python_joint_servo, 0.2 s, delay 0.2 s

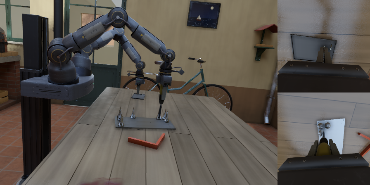R joints -16 60 -20 64 -3 60 -3, 609 -153 145, -1 0 -100, 17 -99 0, 35. L joints 41 52 21 91 -54 43 11, 470 387 24, 0 0 -100, 5 100 0, 2. Torso joints 548. Base. Camera 482 -1251 415, 0 97 -23, 100 2 9
right.servo_j([-0.277, 1.041, -0.352, 1.120, -0.054, 1.042, -0.053])
right.gripper.move(0.035)
left.servo_j([0.709, 0.901, 0.367, 1.582, -0.951, 0.752, 0.184])
left.gripper.move(0.002)
torso.move(0.548)
base.move(0.000, 0.000, 0.000)

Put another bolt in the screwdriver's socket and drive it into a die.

right.servo_j([-0.271, 1.052, -0.349, 1.117, -0.051, 1.033, -0.054])
right.gripper.move(0.000)
left.servo_j([0.633, 0.815, 0.408, 1.633, -0.762, 0.805, 0.427])
left.gripper.move(0.000)
